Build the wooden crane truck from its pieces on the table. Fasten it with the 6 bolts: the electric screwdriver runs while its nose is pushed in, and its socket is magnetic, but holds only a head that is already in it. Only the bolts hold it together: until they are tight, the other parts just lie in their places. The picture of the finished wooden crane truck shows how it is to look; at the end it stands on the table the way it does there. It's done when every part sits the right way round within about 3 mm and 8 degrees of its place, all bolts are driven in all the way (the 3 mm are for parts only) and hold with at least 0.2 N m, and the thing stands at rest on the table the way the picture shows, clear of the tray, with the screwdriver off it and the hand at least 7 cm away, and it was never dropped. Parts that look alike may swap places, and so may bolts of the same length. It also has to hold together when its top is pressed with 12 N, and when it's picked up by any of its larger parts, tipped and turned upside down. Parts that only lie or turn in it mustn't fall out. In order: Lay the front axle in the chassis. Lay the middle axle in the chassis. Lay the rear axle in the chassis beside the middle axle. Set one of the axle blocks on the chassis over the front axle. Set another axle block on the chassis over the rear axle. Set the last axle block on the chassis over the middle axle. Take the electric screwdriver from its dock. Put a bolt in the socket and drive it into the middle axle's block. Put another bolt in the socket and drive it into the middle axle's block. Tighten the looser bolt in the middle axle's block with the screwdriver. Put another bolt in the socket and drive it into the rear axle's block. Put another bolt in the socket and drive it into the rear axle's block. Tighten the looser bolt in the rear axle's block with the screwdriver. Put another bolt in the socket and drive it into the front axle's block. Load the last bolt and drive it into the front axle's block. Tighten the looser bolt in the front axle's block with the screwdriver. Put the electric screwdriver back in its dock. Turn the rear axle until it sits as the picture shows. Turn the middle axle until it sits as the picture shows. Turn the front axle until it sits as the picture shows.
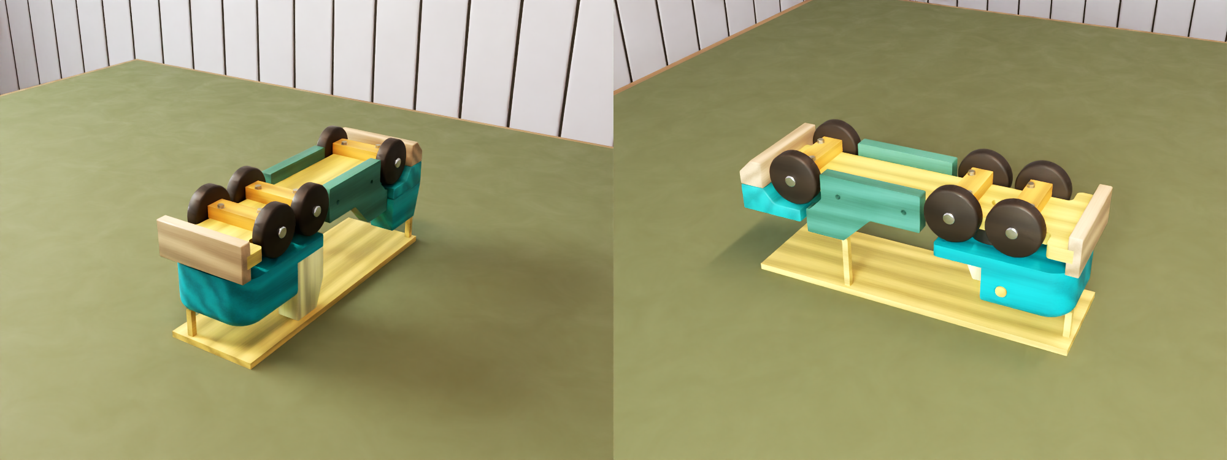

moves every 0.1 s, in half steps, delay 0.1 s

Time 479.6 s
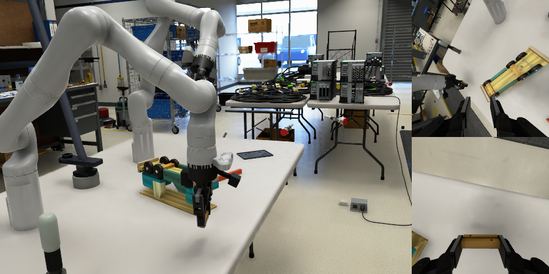C513 R494603474496600508470506405057e428483478 L486542551475578442479554582034e455455651

R496410546529548516500
R496412552527546518500
R497414554529546522500
R496418558527546525500
R497420560526546527500
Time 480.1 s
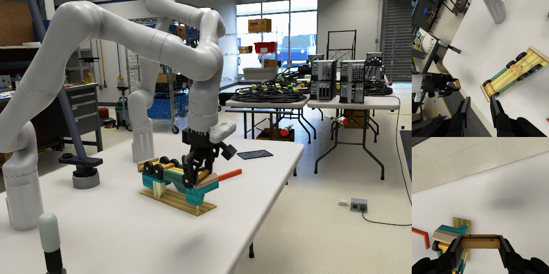C513 R494580487489593534431518430057e426482477 L486542551475578442479554582034e455455651

R496424563526544527500
R495428561524540528500
R496434563523538530500
R496434565524534532500
R495436565522534533500
